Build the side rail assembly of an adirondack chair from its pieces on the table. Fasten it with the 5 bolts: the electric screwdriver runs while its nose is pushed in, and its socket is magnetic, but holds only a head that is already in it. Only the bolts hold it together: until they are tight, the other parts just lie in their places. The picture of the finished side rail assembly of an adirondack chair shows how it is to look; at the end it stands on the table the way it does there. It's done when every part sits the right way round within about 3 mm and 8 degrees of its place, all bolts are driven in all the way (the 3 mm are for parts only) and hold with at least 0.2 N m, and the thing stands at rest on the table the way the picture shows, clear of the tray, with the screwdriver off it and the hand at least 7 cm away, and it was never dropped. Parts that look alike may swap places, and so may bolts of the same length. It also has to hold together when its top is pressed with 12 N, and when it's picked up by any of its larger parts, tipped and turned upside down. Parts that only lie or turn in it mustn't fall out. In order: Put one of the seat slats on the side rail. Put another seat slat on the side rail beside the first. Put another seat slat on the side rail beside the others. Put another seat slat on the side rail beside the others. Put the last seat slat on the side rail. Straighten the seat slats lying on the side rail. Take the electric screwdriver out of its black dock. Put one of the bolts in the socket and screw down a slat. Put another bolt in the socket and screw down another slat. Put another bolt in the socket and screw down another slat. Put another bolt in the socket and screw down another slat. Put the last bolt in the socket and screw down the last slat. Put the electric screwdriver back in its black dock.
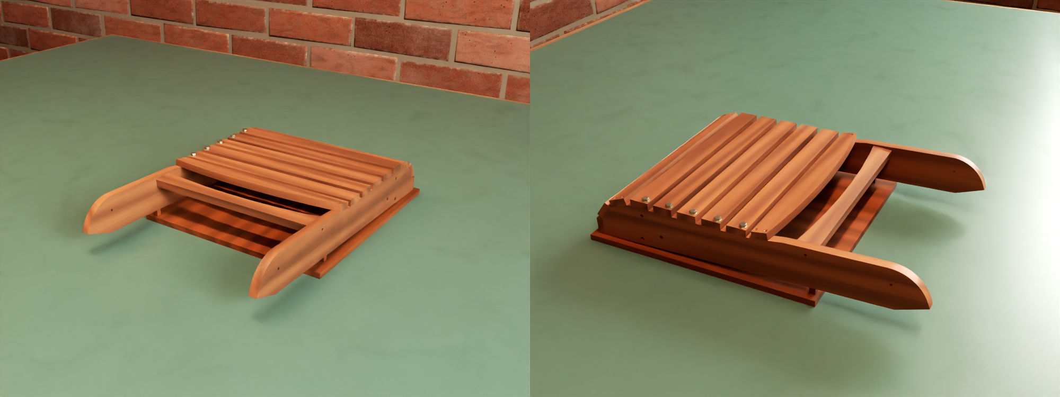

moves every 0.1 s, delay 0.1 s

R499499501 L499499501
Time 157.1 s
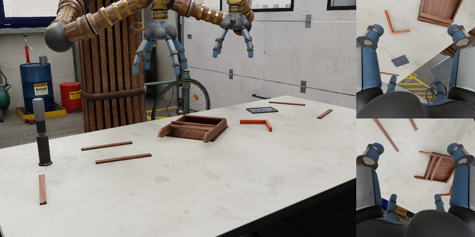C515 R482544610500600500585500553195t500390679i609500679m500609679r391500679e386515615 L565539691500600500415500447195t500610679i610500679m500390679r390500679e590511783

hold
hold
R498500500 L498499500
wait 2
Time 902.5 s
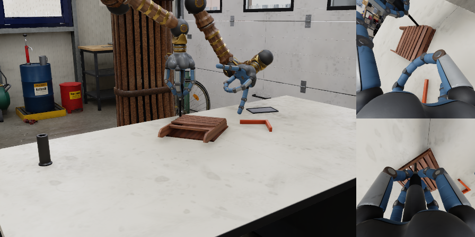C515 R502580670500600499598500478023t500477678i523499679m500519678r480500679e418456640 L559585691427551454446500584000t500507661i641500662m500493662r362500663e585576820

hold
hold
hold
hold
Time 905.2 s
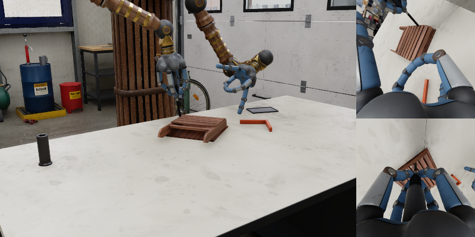C515 R496580666519597512596484478023t500477678i523499679m500519678r480500679e392461644 L559585690427551454446500584000t500507661i641500662m500493662r362500663e585576821

R485507491509501487500
R489505494507500490500e466525515
R494500496503500495500 Le505500499
R498493499501500498500
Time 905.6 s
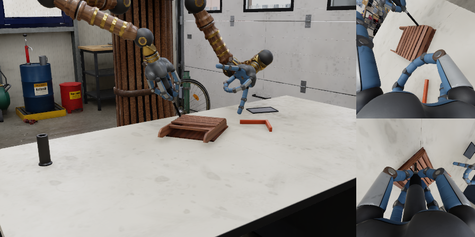C515 R490582663538589524591468474023t500477678i523500679m500519678r480500679e369474653 L559585690427551454446500584000t500507661i641500662m500493662r362500663e584575821

R501486500
R507480501501500499500
R517475503502500498500e508494496
R526470504503500496500 Le501500499
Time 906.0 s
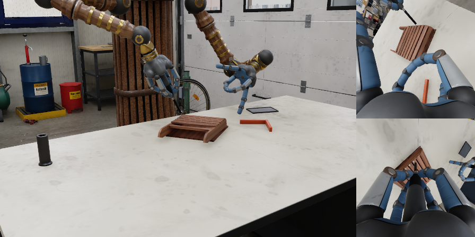C515 R491577662541588525590466473023t500477678i523499679m500519678r480500679e367473655 L559585690427551454447500584000t500507661i641500662m500493662r362500663e586576821

R531468506504500494500
R533469507505500493500
R534473510505500493500
R536472510505500492500e517512491
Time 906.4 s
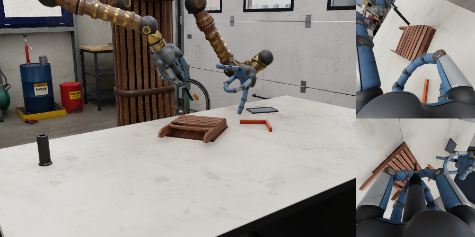C515 R502565663546584529588461472023t500477678i523499679m500519678r480500679e371473652 L559585690427551454447500584000t500507661i641500662m500493662r362500663e586576821

R538472511505500492500 Le501499498
R538475512504500493500e522511490
R536480511504500494500e524509490
R531485510503500495500
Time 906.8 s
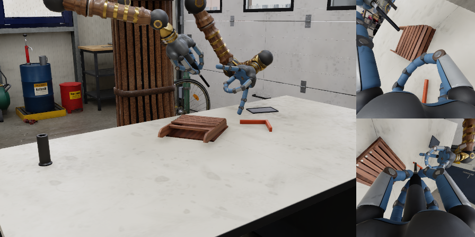C515 R521552668556575536583453468023t500477678i523499679m500519678r480500679e380478648 L559586690427551454446500584000t500507661i641500662m500493662r362500663e585576821

R522497510
R512503508
R504502504
hold
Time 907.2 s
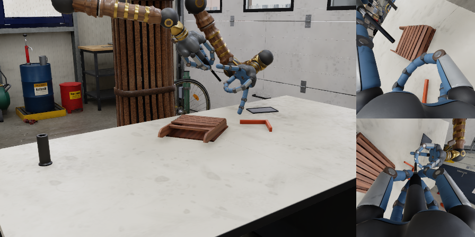C515 R532549671559571538581451467023t500477678i523499679m500519678r480500679e388480644 L559586690427551454446500584000t500507661i641500662m500493662r362500663e585576821

hold
hold
hold
hold
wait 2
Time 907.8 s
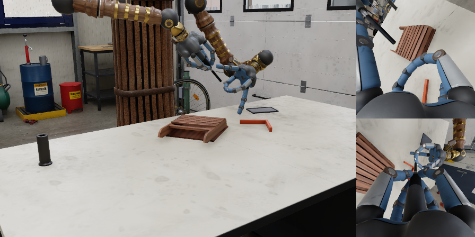C515 R532550671559571538580450467023t500477678i523499679m500519678r480500679e388480644 L559586690427551454446500584000t500507661i641500662m500493662r362500663e585576821

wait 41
Ri456500466
R501500503501501500500
R505505505502503502500 L499499501501500499500
R508509507503504503500e514498495 L499499500502500498500
R509510508504505503500 L500499500502499498500
R507508508503505502500
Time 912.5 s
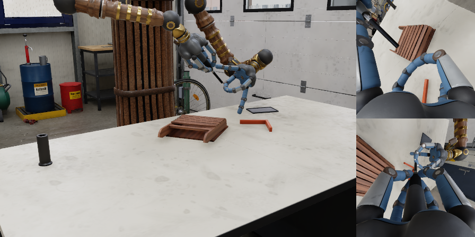C515 R534552673559571538580453463023t500477678i523499679m500519678r480500679e391480643 L559586690428553455447500584000t500507661i641500662m500493662r362500663e587575820

R502503505501502501500
hold
hold
L500499501
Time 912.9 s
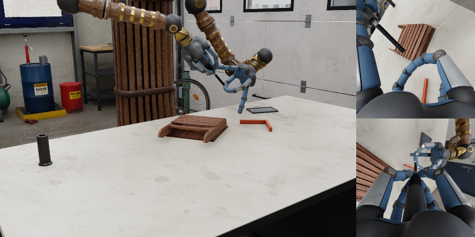C515 R536555675559571538579456458023t500477678i523499679m500519678r480500679e393480643 L559585690429554454446500584000t500507661i641500662m500493662r362500663e587575820

hold
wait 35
Lm499502499
hold
hold
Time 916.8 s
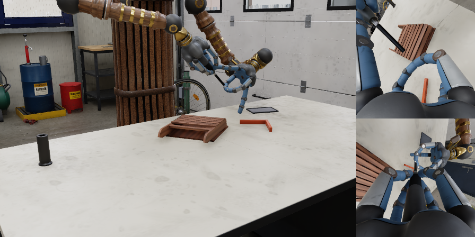C515 R536555675559571538579456458023t500477678i523499679m500519678r480500679e393480643 L559585690429554454446500584000t500507661i641500662m500493662r362500663e587575820

hold
hold
hold
hold
hold
Rm499458466
Lm500503498
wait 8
Rt500531480
hold
hold
hold
hold
hold
hold
hold
R502502502
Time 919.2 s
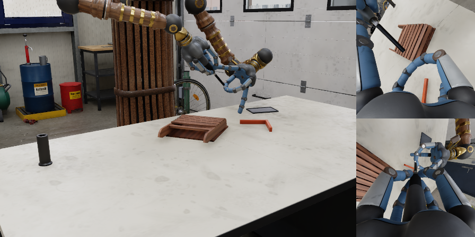C515 R536555675559571538579456458023t500477678i523499679m500519678r480500679e393480643 L559585690429554454446500584000t500507661i641500662m500493662r362500663e587575820

R505506503
R506508505e511503497
R505508505 Le503496498
R504506505
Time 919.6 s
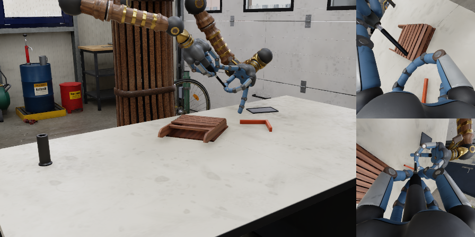C515 R538558676559571538580456458023t500477678i523499679m500519678r480500679e396481642 L559585690429554454446500584000t500507661i641500662m500493662r362500663e587576820

R503504504
R502503503
R501500502 L500498501
R501499503
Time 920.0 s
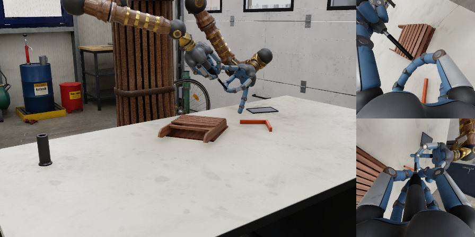C515 R540561677559571538580456458023t500477678i523499679m500519678r480500679e398481641 L559585690429554454446500584000t500507661i641500662m500493662r362500663e587575821

R501499503
R501499502
R501499502
R501500502
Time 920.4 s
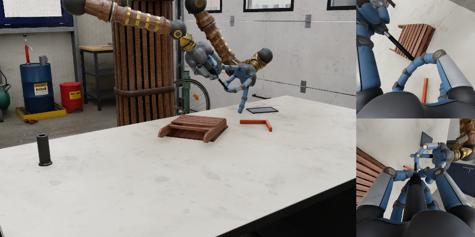C515 R541561678559571538579456458023t500477678i523499679m500519678r480500679e399481641 L560585690429554454446500584000t500507662i641500662m500493662r362500663e588575821

R500500502
R500500502 Lm501502498
R501501503
hold
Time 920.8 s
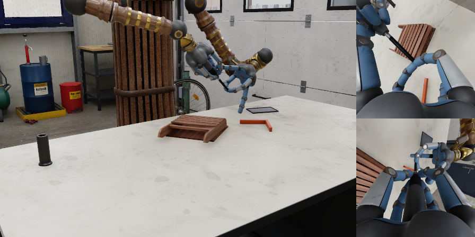C515 R541561678559571538579456458023t500477678i522499679m500519678r480500679e400481641 L560585690429554454446500584000t500507662i641500662m500493662r362500663e588575821

Lm501503499
hold
hold
hold
hold
hold
hold
hold
hold
hold
hold
hold
hold
hold
hold
hold
hold
hold
hold
hold
hold
Rm500457466
hold
hold
hold
hold
Lm502502499
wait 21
L498500500t500498499m501501499
R501500501 Lt500499500i501500500
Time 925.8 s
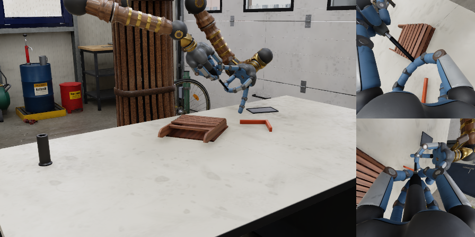C515 R542561678559571537579456458023t500477678i522499679m500519678r480500679e400481641 L560585690429554454446500584000t500507662i641500662m500494662r362500663e588575821

Rr545500464 Lt500501500m500499500
Lt500502500m500499500
Lt500503500m500498500
Lt500503500i499500501m500497500
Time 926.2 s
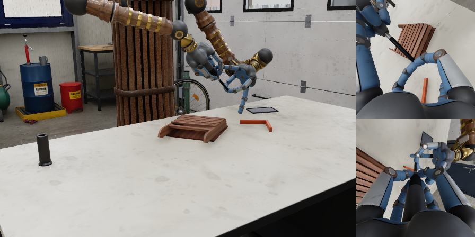C515 R542562678559571538580456458023t500477679i522499679m500519678r480500679e401481641 L560586690429554454446500584000t500508661i641500662m500493661r362500663e587575821

Lt500505500m500495500
Lt500505501i499500501m500495501
Li501500500m500497501
Lr499500499
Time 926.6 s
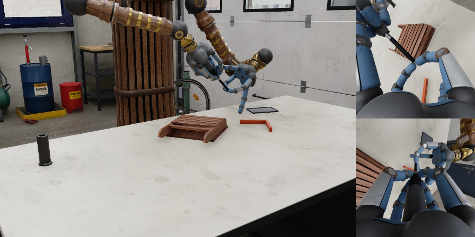C515 R542562678559571538580456458023t500477679i523499679m500519678r480500679e401481641 L559586690429553454446500584006t500513661i640500663m500488662r362500663e587575821

Lt500500501i503500497r496500497
Li504500497m500499501r494500496
hold
Lr498500498
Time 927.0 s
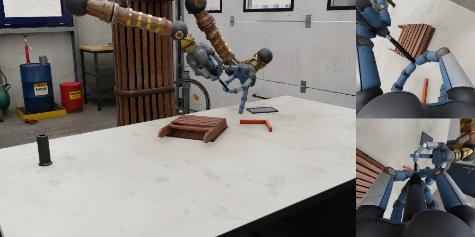C515 R542562678559571538579456458023t500477679i523499679m500519678r480500679e401482641 L559585690429554454446500584007t500514662i642500661m500487663r356500659e587575821

R499498501 Li503500498r499500499
R497495499t499531479 L501500502r498500498
R494492496 L502502503i501500499
R491488495 L504506504
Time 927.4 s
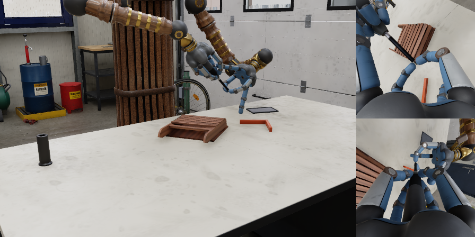C515 R541561677559571538579456458023t500477678i523499679m500519678r480500679e400482641 L560586690429554454446500584007t500514663i645500658m500487663r357500660e587575821

R488487495 L507507505
R485491496499500501500 L510502506501501499500i502500498
R482496497498500503500e492486502 L514497506502501497500i503500497
R475501498492499510500 L523496508507500490500e527482498
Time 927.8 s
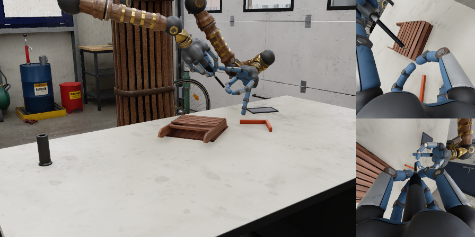C515 R535557675559572537580456458023t500477678i523499679m500519678r480500679e394480642 L564588692429555455446499584007t500514663i644500660m500487663r356500660e588575822

R468505501487497517500 L530497510511500484500
R467508504484497520500e530435502 L531496508513500481500r497500497
R469508504483497521500 L530495505513500480500
R469511504484496522500e540463502 L528498505514500479500
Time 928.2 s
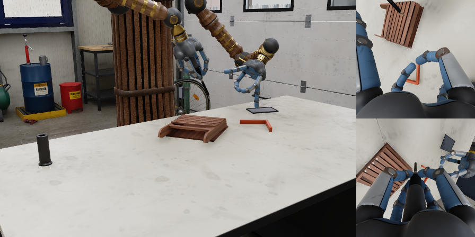C515 R521561675537590523590471468023t500477678i523499679m500519678r480500679e399458643 L577587695446577466446499584007t500514663i643500660m500487663r356500660e602564820

R469513502484496522500e535490498 L527500505514500479500
R470515501485497520500e535500496 L525500505513500479500r496500496
R474517502488497517500 L525500505513500479500
R483516503493498511500 L526500505514500480500e525465473
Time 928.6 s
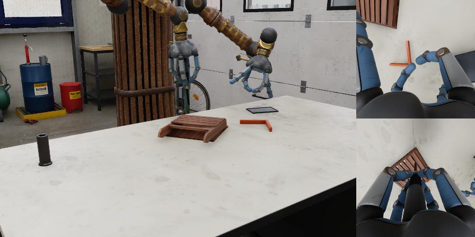C515 R507568675507600504597494477023t500477678i523499679m500519678r480500679e414448643 L591588698474595483446500584007t500514663i643500660m500487663r357500660e617548811

R493512503 L527500505513500481500
R497506502499500502500r545499464 L522499504509500486500e519467481
L515499503505500491500e517468488
L508499503
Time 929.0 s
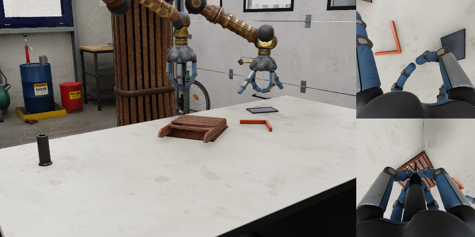C515 R504573676500600500598500478023t500477678i523499679m500519678r480500679e421449642 L602589699496600498446500584007t500514663i643500660m500487663r357500660e626534802

L501499502501500499500
L499499501
hold
hold
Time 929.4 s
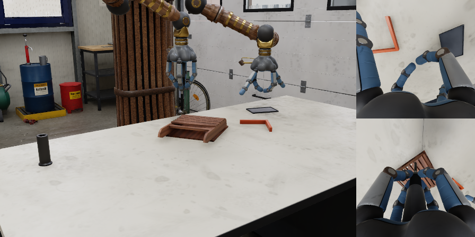C515 R504573676500600499598500478023t500477678i523499679m500519678r480500679e421449642 L604589700500600500446500584007t500514663i643500660m500487663r357500660e629529800

hold
hold
hold
hold
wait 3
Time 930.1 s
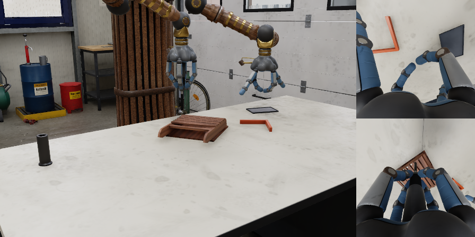C515 R504573676500600500598500478023t500477678i523499679m500519678r480500679e421449642 L604589700500600500446500584007t500514663i643500660m500487663r357500660e629529800

hold
hold
hold
hold
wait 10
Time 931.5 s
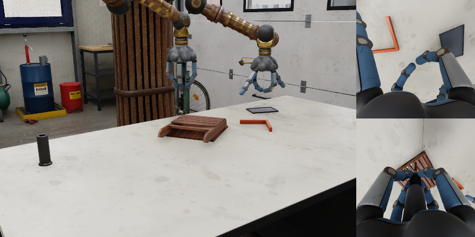C515 R504573676500600500598500478023t500477678i523499679m500519678r480500679e421449642 L604589700500600500446500584007t500514663i643500660m500487663r357500660e629529800

hold
hold
hold
hold
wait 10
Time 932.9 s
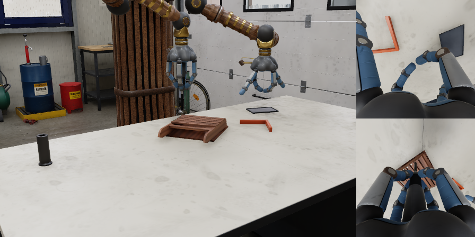C515 R504573676500600500598500478023t500477678i523499679m500519678r480500679e421449642 L604589700500600500446500584007t500514663i643500660m500487663r357500660e629529800

hold
hold
hold
hold
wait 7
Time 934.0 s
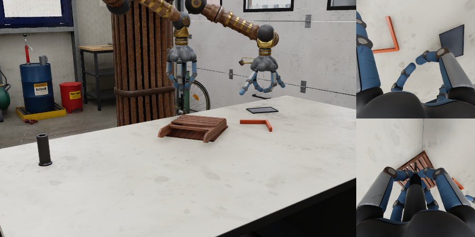C515 R504573676500600500598500478023t500477678i523499679m500519678r480500679e421449642 L604589700500600500446500584007t500514663i643500660m500487663r357500660e629529800

hold
hold
hold
hold
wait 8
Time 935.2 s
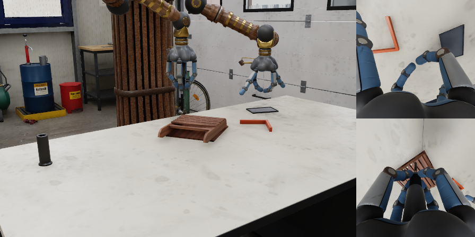C515 R504573676500600500598500478023t500477678i523499679m500519678r480500679e421449642 L604589700500600500446500584007t500514663i643500660m500487663r357500660e629529800

hold
hold
hold
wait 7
R499499500
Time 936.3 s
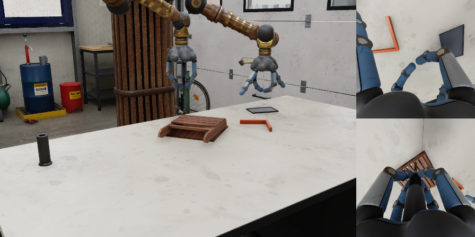C515 R504573676500600500598500478023t500477678i523499679m500519678r480500679e421449642 L604589700500600500446500584007t500514663i643500660m500487663r357500660e629529800

R499501500
R499503500
R500503500
R500502500
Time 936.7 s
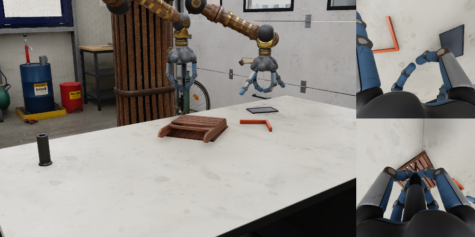C515 R504574676500600500598500478023t500477678i523499679m500519678r480500679e421450641 L604589700500600500446500584007t500514663i643500660m500487663r357500660e629529800

R499501501
R499501501500500499500
R500500500
R500499499
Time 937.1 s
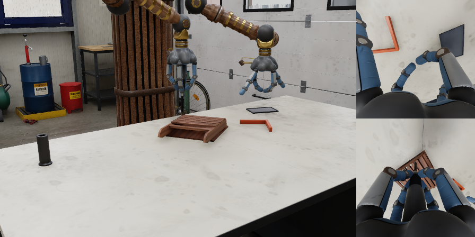C515 R505575676500600500598500478023t500477678i523499679m500519678r480500679e421452641 L604589700500600500446500584007t500514663i643500660m500487663r357500660e629529800

R500500500
R499500501
R498500502
hold
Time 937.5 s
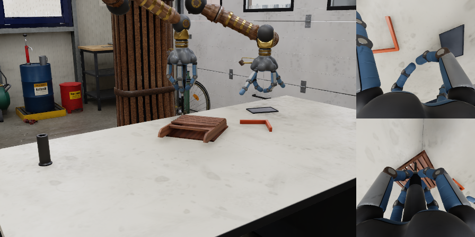C515 R505575675500600500598500478022t500477678i523499679m500519678r480500679e421452641 L604589700500600500446500584007t500514663i643500660m500487663r357500660e629529800

R497500501
hold
R498500499
hold
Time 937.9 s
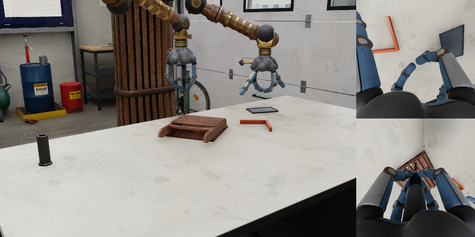C515 R504575676501600500598499478022t500477678i523500679m500519678r480500679e421452641 L604589700500600500446500584007t500514663i643500660m500487663r357500660e629529800

R499501500
R500502501e507501500
R499503501
R499503501
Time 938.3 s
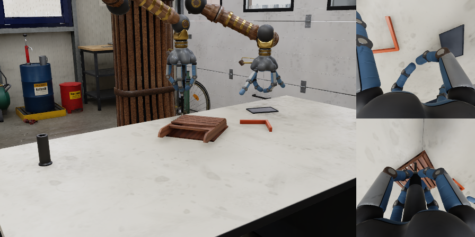C515 R504576675501600500598499478022t500477678i523499679m500519678r480500679e421452641 L604589700500600500446500584007t500514663i643500660m500487663r357500660e629529800

hold
hold
hold
hold
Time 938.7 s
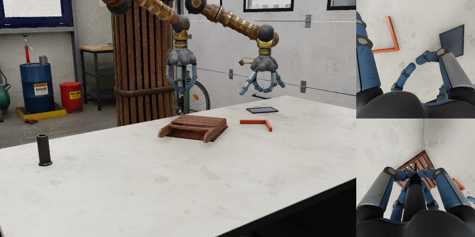C515 R504576675501600499598499478022t500477678i523499679m500519678r480500679e421452641 L604589700500600500446500584007t500514663i643500660m500487663r357500660e629529800

hold
hold
hold
hold
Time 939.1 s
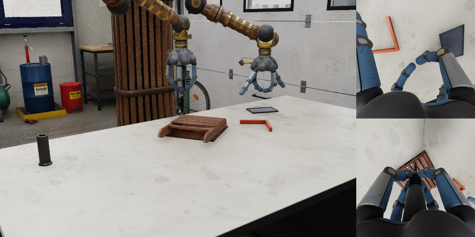C515 R504576675500600499598499478022t500477678i522499679m500519678r480500679e422451641 L604589700500600500446500584007t500514663i643500660m500487663r357500660e629529800

hold
Rt499531480
Rt499531480
Rt499531480
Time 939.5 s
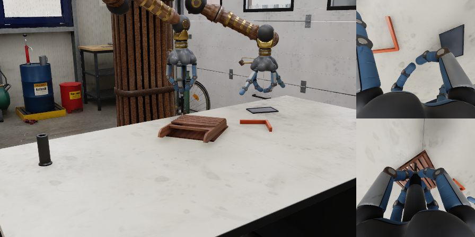C515 R504576675500600499598499478022t500477678i522499679m500519678r480500679e422451641 L604589700500600500446500584007t500514663i643500660m500487663r357500660e629529800

hold
hold
hold
hold
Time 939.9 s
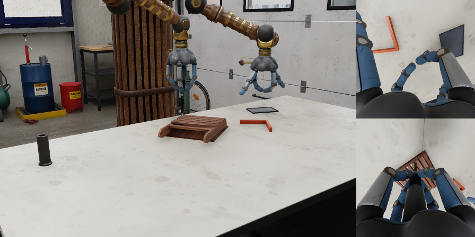C515 R504576675500600499598499478022t500477678i522499679m500519678r480500679e422451641 L604589700500600500446500584007t500514663i643500660m500487663r357500660e629529800

hold
hold
hold
hold
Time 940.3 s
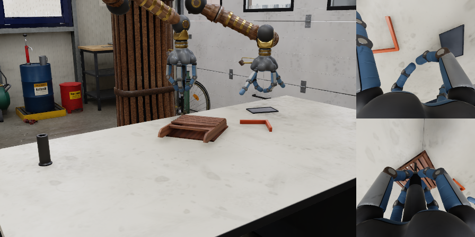C515 R504576675500600499598499478022t500477678i522499679m500519678r480500679e422451641 L604589700500600500446500584007t500514663i643500660m500487663r357500660e629529800

hold
hold
hold
hold
